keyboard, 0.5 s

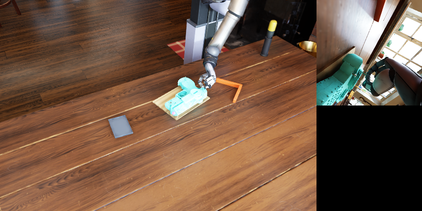R 203 811 1038, -73 43 -54, 59 0 -80, 0, tips 15 35 90, 16 45 91, 5 38 53, -8 36 47. Base. Camera 884, 1 67 74, 100 -1 0

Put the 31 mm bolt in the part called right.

> d2 f3 w1 k3 j4
